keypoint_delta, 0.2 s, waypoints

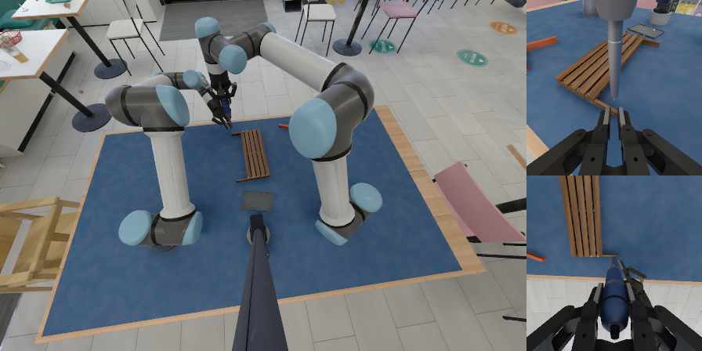R -178 582 663, 0 100 0, -98 0 -18, 30. L -201 780 693, 53 57 -62, -76 0 -65, 10. Camera 843, 0 90 43, 100 0 0

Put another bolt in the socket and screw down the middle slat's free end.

R525501503472500494531500505 L512510497498497496506494500
